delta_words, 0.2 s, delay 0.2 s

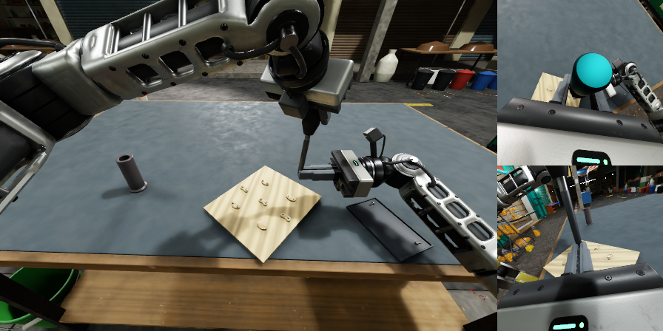R 124 270 327, -100 6 5, 5 0 100, 2. L 120 134 333, 44 70 56, 79 0 -61, 35. Base. Camera 380, 0 61 80, 100 0 0

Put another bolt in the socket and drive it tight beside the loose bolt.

R tipaway 0 open 10 L right 0 tipaway 0 close 35 B500500500
